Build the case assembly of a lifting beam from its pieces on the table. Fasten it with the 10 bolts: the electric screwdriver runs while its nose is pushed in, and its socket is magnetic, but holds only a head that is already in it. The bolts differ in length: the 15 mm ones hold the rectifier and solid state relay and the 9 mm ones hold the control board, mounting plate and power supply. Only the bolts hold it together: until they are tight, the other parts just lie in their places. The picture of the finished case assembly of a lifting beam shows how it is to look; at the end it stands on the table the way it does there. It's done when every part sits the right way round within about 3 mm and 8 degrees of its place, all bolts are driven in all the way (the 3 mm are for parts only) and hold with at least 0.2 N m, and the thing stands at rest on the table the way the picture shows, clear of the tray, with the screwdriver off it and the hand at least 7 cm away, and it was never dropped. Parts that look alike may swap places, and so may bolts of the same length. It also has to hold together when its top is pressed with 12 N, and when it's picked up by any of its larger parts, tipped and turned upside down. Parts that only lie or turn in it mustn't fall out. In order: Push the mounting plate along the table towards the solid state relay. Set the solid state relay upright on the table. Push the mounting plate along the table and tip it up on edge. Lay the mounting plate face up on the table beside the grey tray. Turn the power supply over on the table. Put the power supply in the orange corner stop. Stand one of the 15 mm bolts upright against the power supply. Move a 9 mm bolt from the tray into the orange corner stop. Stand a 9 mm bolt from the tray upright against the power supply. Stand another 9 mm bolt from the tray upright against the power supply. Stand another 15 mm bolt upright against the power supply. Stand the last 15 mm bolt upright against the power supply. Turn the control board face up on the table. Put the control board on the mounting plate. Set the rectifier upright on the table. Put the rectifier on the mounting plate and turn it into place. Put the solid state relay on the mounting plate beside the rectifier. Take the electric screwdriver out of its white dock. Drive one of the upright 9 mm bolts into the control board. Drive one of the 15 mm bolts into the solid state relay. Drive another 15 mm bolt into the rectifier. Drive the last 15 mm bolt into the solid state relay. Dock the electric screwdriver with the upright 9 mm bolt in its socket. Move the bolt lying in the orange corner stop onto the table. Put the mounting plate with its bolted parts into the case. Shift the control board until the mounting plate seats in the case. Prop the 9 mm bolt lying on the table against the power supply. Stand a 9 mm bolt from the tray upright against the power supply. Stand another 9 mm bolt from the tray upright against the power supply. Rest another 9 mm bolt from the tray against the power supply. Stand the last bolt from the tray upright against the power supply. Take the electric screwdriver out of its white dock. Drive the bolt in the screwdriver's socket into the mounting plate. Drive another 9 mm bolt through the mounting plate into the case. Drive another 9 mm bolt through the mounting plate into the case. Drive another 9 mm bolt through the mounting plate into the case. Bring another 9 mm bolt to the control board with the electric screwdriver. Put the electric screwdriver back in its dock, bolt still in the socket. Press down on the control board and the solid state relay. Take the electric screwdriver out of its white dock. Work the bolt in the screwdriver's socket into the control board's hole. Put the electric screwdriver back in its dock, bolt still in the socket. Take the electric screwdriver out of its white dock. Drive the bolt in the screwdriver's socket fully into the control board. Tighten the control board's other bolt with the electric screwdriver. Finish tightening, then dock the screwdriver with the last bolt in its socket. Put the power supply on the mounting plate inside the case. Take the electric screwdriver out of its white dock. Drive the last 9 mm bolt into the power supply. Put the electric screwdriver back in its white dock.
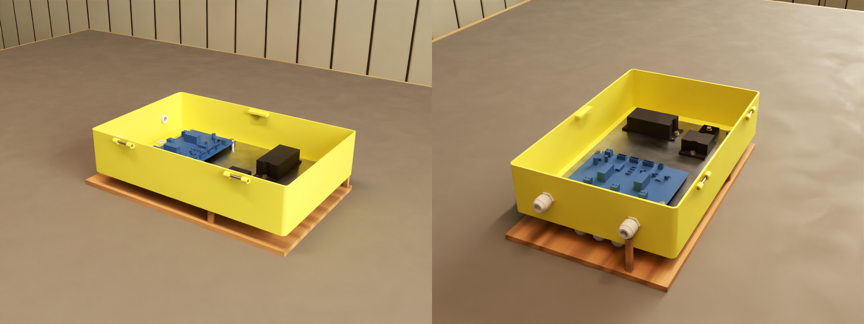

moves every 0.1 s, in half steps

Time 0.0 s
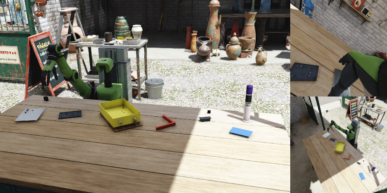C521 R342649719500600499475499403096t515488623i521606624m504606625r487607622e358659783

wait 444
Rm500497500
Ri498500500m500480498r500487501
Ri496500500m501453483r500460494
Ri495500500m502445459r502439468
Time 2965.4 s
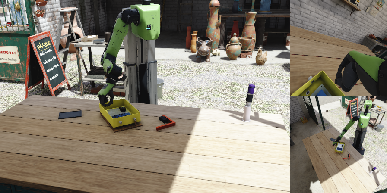C521 R447671654510599487432498427000t518541605i519554607m507544566r490542558e436626750

R518498496499496498500 B500500586
R513500498 B500500587
R507500501500498500500 B500500587
B500500586
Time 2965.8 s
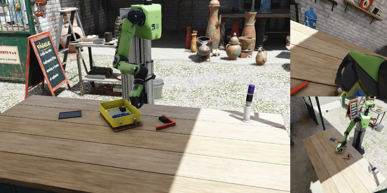C521 R494670647514599491454498411000t518541605i519554607m507544566r490542558e459626737

R500500500 B500500584
R494500501 B500500581
R488500499498502501500t500502500 B500500577
R481500498498504501500 B500500572
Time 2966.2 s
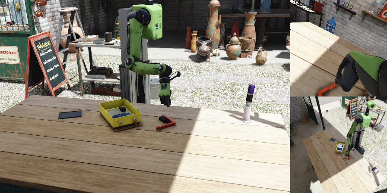C521 R535671651516599494476498403000t518541605i519554607m507544566r490542558e480626731

R479500497498506501500i500497499 B500500567
R476500496498506501500 B500500561
R472500493498508501500 B500500554
R469502490499508503500 B500500547
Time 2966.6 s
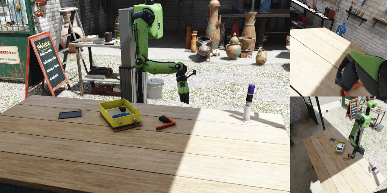C521 R561671659516599495489497401000t518541606i519553608m507544566r490542558e494626728

R465502488497508504500 B500500539
R463502487496508502500 B500500531
R460502486496510502500 B500500522
R459502484496510502500 B500500514
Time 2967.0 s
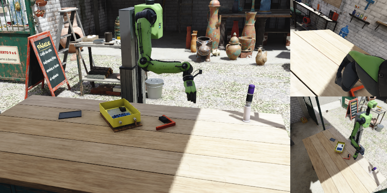C521 R569671662514599493492494400000t518541606i519553608m507544566r490542558e499625727

R459502484496510502500
R462504485496508502500
R468502489496508502500
R479502492
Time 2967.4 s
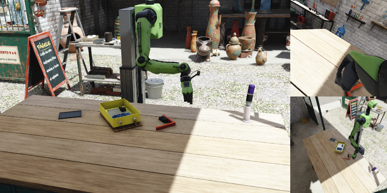C521 R563672660513599490487492401000t518541606i519553608m507544566r490542558e495623725

R489500496
R497500499
hold
hold
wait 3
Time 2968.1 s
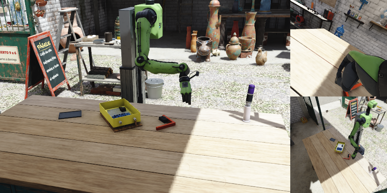C521 R562672659512599489486491401000t518541606i519553608m507544566r490542558e494623725

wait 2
R496500502500504500500
R487500502503510501500
R478502501503518501500
R470502503505526502500
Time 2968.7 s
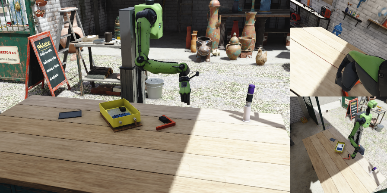C521 R560672659511599490481492402000t518541606i519553608m507544566r490542558e493623725

R462506505505534502500
R459508506506536504500
R455512508506538504500
R455512512506538504500
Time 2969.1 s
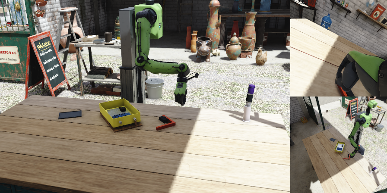C521 R551674660508599492456496410000t518541606i519553608m507544566r490542558e494623725

R454514515504540505500
R454518515505538506500
R452522516503538507500
R451530519503538507500i501497498
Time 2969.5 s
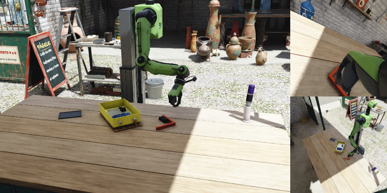C521 R542678663502600494433497426000t518541606i519553608m507544566r490542558e495623725

R450538521503538505500
R452546520503536505500
R458552520503530505500
R469556515504522503500
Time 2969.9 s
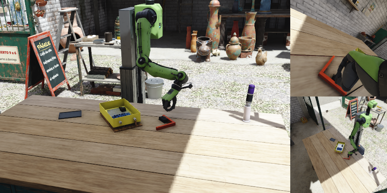C521 R532687667497600496417495445000t518541606i519553608m507544566r490542558e496625728

R482552509502514499500
R492542506501506497500
R495532504501502497500
R496524502502502499500
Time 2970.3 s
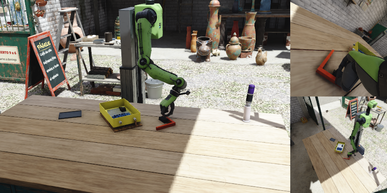C521 R529696669498600497413497450000t518541606i519553608m507544566r490542558e498627730

R500516500502500499500
R502508499
R501502502500500500500
hold
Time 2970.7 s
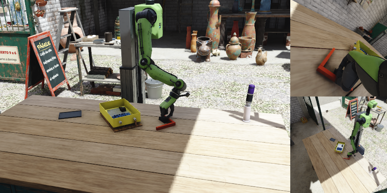C521 R529699669498600499413498451000t518541606i519553608m507544566r490542558e499627730

hold
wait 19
Ri500498498
hold
hold
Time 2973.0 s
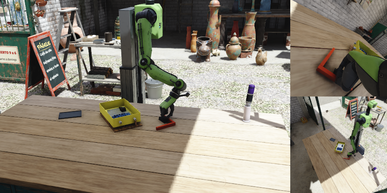C521 R529699669498600499413498451000t518541606i519554607m507544566r490542558e499627730

hold
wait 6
R502500499
R504502498499500498500
R506506499501500497500
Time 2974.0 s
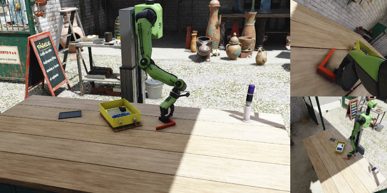C521 R529699669499600498413498451000t518541606i519554607m507544566r490542558e499627730

R504506500
R502506499
R500506500
hold
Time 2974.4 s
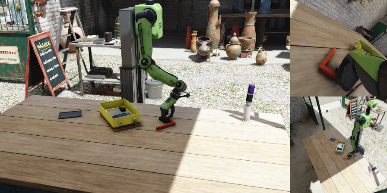C521 R530700669500600499413499451000t518541606i519554607m507544566r490542558e501627730

hold
R500500500
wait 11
Rt500501499i500499499
Rt500499500i500501500
Rt500498500i500502500
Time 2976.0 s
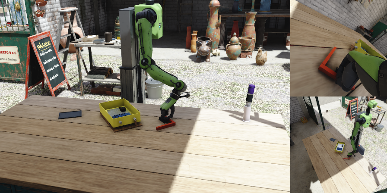C521 R530701669500600499413499451000t518541606i519554607m507544566r490542558e501627730

hold
Rt500498500m500500502r500499502
Rm500499505r500499504
Rm500500506r500499505
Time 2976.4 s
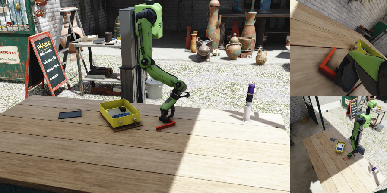C521 R530701669500600499413499451000t518539606i519556607m507544568r490541560e501627730

Rt500499500m499500505r500500505
hold
Rt500497501i499502501m500500502r500500502
hold
hold
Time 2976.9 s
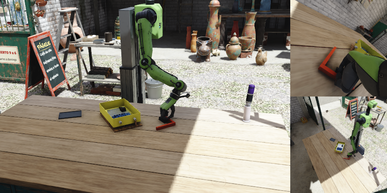C521 R530701669500600499413499451000t517536607i518558608m507544574r490540566e501627730

Rm500500501
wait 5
R500496500
R500492500
R498488505499500503500
R495486513
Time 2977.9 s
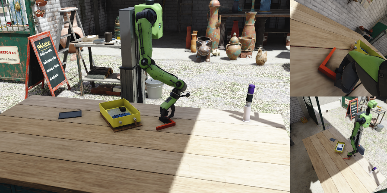C521 R530699669499600499413499451000t517536607i518558608m507543574r490540566e500627730

R491488524497500504500
R489492534
R491496528
R496498515
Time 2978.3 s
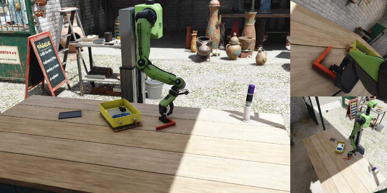C521 R528697675497600497413496451000t517536607i518558608m507543574r490540566e495628732

R499500503500500500500
hold
hold
hold
hold
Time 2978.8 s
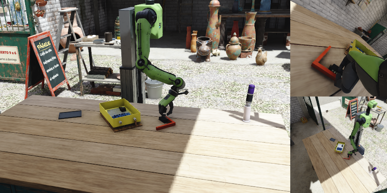C521 R528697675497600497413496451000t517536607i518558608m507543574r490540566e494629732

hold
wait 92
R500498500
R500494500
R500490500498500501500
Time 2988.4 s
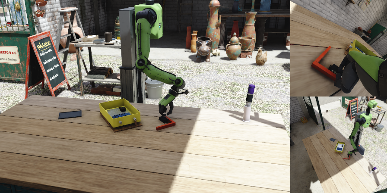C521 R528697675497600497413496451000t517536607i518558608m507543574r490540566e494628732

R500488500
R501482502499500503500
R501476502499500503500
R500472500497500504500
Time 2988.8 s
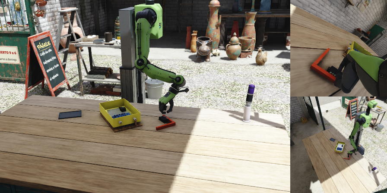C521 R528693675496600496413494451000t517536607i518558608m507543574r490540566e493628732

R500470500
R500476500499500503500
R500488500
hold
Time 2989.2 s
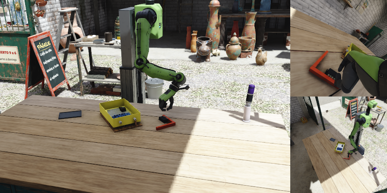C521 R528689675494600495413492451000t517536607i518558608m507543574r490540566e492627731

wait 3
Rt500500501i500502502
Rt500493508i498511511m499501512r500499505
Rt500478517i498527517m498510532r499500525
Rt501464516i501539513m497538547r498526550
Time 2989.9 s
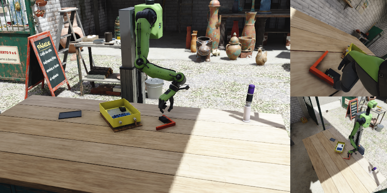C521 R528689675494600495413493451026t518521620i516578624m505547598r490538583e492627731

Rt499464508i503531504m497559536r498554550
Rt498474500i505519499m500551517r498564527
Ri503508498m501525501
Rt498494498m501509499
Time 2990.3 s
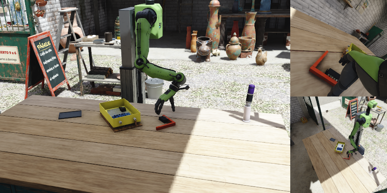C521 R528689675494600495413493451096t516489623i521605624m504603625r487603622e492627731

Rr500506499
hold
hold
hold
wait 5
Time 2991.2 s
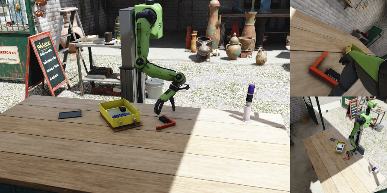C521 R528689675494600495413493451096t515488623i521605624m504606625r487607622e492627731

hold
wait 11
R500496500500496500500
R500494500500492500500
R498490501500486500500
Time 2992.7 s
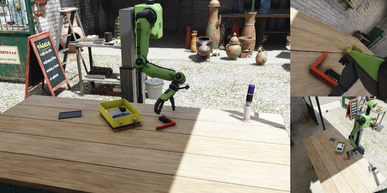C521 R528688675494600495415492448096t515488623i521605624m504606625r487607622e491627731

R498488501500482500500
R499482503500476500500
R501474502499474503500
R508444498498488505500
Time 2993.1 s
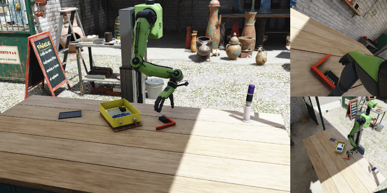C521 R527683675494600493425491435096t515488623i521605624m504606625r487607622e485626730

R519414493497502508500
R533402486498496505500
R540410481499482503500
R538422482502470504500
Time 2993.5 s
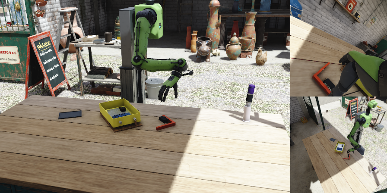C521 R534665672491599491430487430096t515488623i521605624m504606625r487607622e487622725

R531434485503466507500
R527442487505464511500
R529446486506464513500
R542438476507466510500
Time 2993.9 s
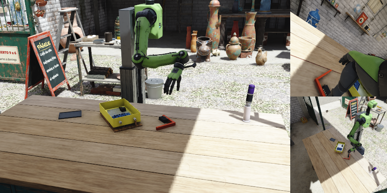C521 R540652669486599492451486414096t515488623i521605624m504606625r487607622e489618720

R554428465510472506500
R564424452512482503500
R563428446515488499500
R548448457511482499500
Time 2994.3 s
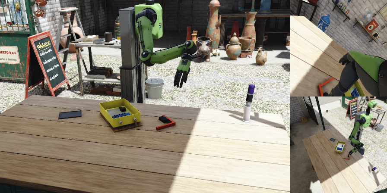C521 R553637660485599499463494407096t515488623i521605624m504606625r487607622e503613715

R534466473504472503500
R524478484499464507500
R522478485497462508500
R524482486495462509500
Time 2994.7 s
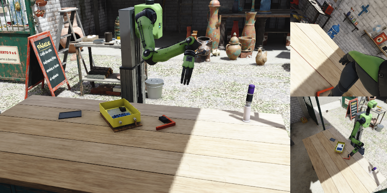C521 R558632656480598495488492401096t515488623i521605624m504606625r487607622e506610714

R524484486495464509500
R525486488494464510500
R524484486492464511500
R523484487492464511500
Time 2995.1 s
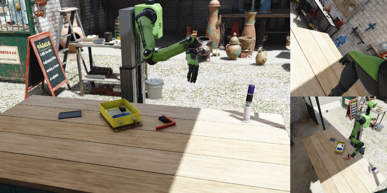C521 R562629652476596484515488402096t515488623i521605624m504606625r487607622e506610713

R524486486492464511500
R525486488491464513500
R524488486491464513500
R524486486488466512500
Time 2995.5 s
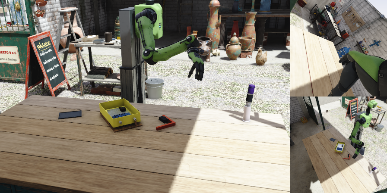C521 R567626649473592471541484410096t515488623i521605624m504606625r487607622e506610713

R523488487488466512500
R523488487487466515500
R523490487487468515500
R525490488484468514500
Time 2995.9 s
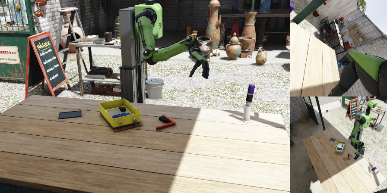C521 R572623646472585456562482424096t515488623i521605624m504606625r487607622e506610713

R524490489484468514500
R524492489483468515500
R524494489483470515500
R522496490483470515500
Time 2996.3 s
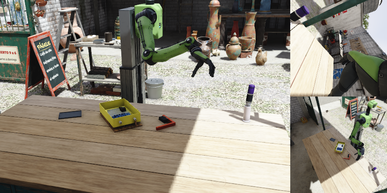C521 R577621643475576440579481442096t515488623i521605624m504606625r487607622e506610714

R522494490481470516500
R520496491481470516500
R521496492478472515500
R521498492478472515500
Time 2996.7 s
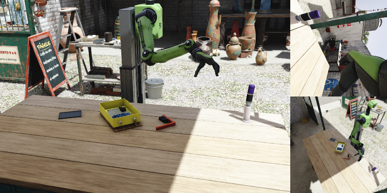C521 R581620640481563425591483463096t515488623i521605624m504606625r487607622e504611714

R521498492478472515500
R519500493476472516500
R519500493476474514500
R517498494476474514500
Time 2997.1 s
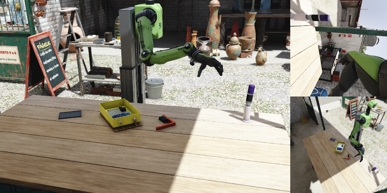C521 R585619638491548413598489484096t515488623i521605624m504606625r487607622e502612715

R516500497476474514500
R516502497473474513500
R516502497473476513500
R514502498473476513500
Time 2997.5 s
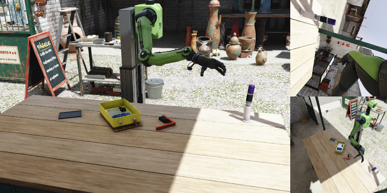C521 R589619637503530405600497503096t515488623i521605624m504606625r487607622e500613715

R515504499475478512500
R513502498476480509500
R509502500479484508500
R507502501483488506500
